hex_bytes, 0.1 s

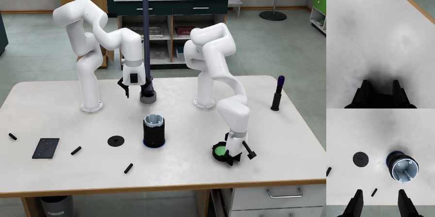R -128 834 1379, 0 100 0, 100 0 6, 58. L 333 1090 1214, 0 100 0, -79 0 -62, 41. Camera 1119, 0 56 83, 100 0 0

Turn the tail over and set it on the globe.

8017FF7FA7F27FC846593800800800800800800A74
